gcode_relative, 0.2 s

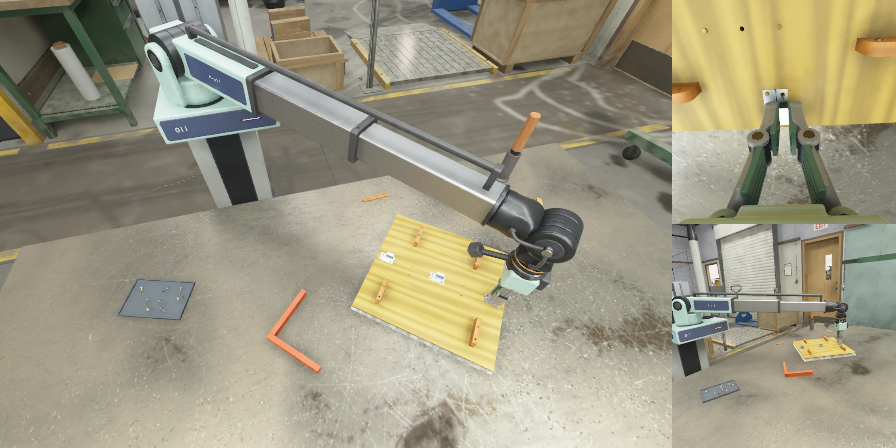R 825 597 36, -1 0 -100, -74 68 1, 7. Base. Camera 1029 167 670, -61 16 -77, 26 96 -1

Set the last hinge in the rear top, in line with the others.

G91 G1 X0.0 Y0.0 Z0.0 A0.0 B0.0 C0.0 S16.5
